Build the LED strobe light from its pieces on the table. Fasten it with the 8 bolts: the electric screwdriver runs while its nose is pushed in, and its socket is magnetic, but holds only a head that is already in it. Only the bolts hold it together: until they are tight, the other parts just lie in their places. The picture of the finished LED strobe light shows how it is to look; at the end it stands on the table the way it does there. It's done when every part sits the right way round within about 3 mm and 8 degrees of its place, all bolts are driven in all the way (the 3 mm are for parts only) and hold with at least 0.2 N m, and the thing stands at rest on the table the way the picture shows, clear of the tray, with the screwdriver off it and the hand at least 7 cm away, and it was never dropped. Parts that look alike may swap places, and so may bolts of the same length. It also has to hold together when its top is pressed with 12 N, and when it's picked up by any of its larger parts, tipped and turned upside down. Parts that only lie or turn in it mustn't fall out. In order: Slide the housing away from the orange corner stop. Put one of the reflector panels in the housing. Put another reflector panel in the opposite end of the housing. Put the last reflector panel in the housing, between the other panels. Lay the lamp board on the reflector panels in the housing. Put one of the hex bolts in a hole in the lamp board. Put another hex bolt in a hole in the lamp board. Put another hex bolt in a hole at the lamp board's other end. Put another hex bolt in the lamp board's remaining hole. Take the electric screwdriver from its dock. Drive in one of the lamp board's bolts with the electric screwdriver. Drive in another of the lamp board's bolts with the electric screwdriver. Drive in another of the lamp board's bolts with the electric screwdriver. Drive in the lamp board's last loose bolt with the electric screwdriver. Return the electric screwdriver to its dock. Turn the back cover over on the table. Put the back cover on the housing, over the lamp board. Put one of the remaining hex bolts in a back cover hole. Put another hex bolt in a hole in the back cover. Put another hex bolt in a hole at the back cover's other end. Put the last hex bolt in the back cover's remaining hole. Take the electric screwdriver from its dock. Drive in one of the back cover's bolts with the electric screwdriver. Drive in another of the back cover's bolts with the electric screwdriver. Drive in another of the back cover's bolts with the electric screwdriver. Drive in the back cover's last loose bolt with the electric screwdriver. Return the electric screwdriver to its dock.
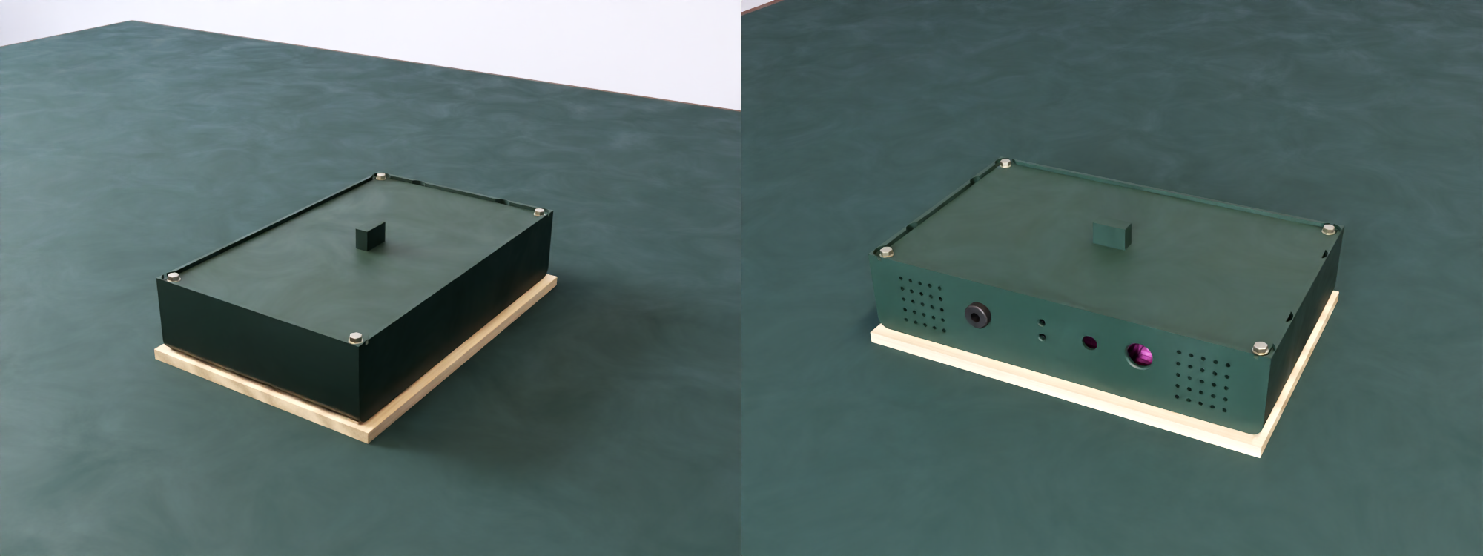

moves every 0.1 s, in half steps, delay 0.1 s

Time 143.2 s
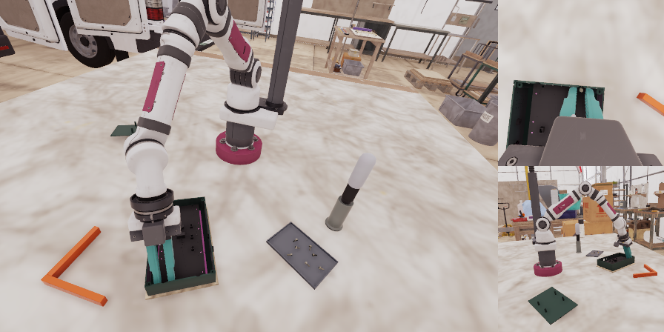C539 R470618302512592462403502474020

hold
hold
hold
R500496500
R500492502
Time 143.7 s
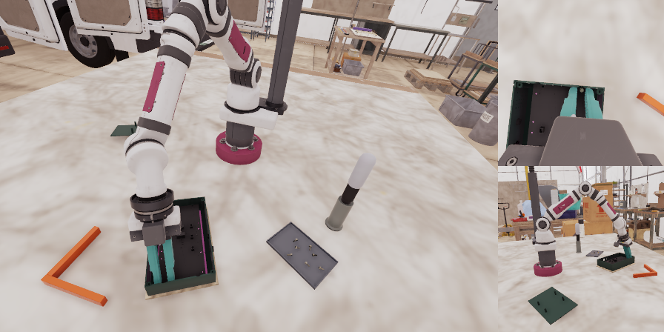C539 R470618302512592462403502474012

R499482506
R498474508
R498464508
R496462509
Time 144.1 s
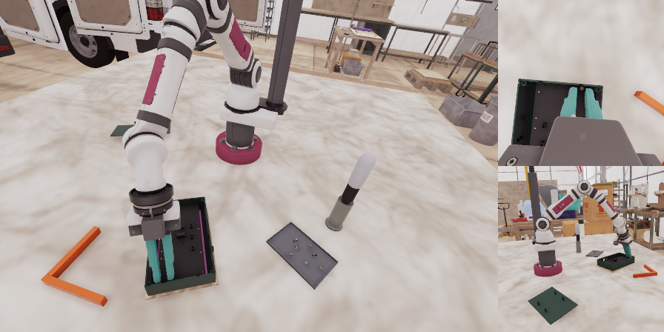C539 R470615303512592462403502474012

R496470507
R499480504
hold
hold
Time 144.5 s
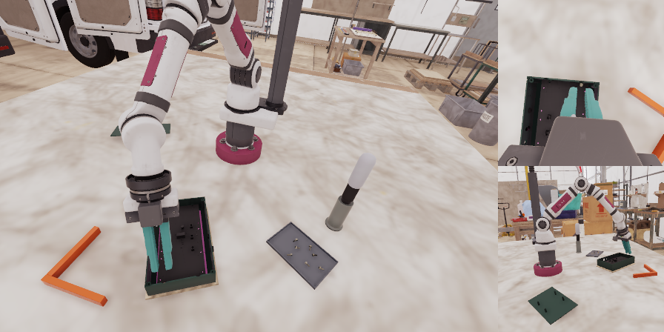C539 R470608305512592462403502474012

hold
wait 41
R503500503500502498505
R511498505501506494500
R527494506505514487500
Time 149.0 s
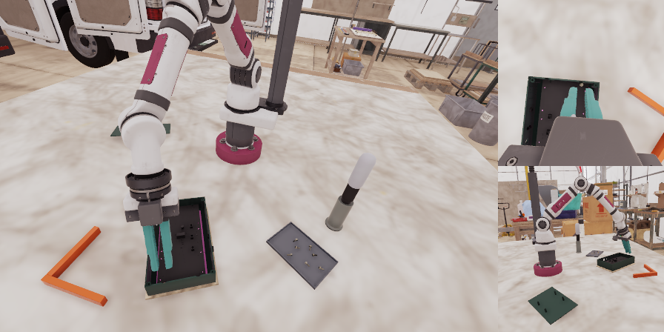C539 R470608305512592462403502475012

R545490508509522477497
R559490509513530468500
R572490510519538461500
R579490511522542458500
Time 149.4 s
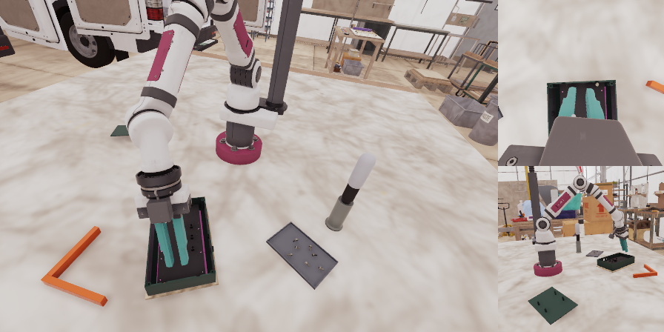C539 R478606306520592465402517490014

R583492514526544457500
R583496514528544457500
R583500512528544457500
R583504512530544457500
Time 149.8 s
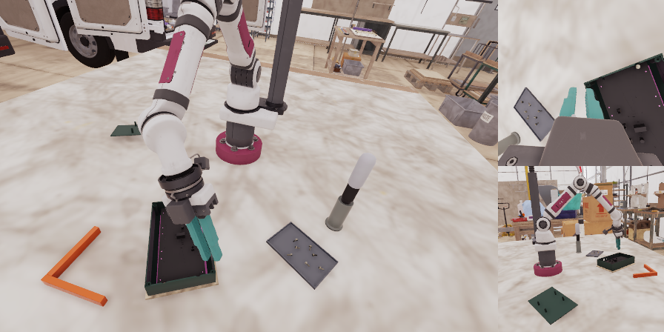C539 R495605309536589472413543525014

R584506510532542458500
R584508510533542460500
R583508512535542461500
R583510514537542461500
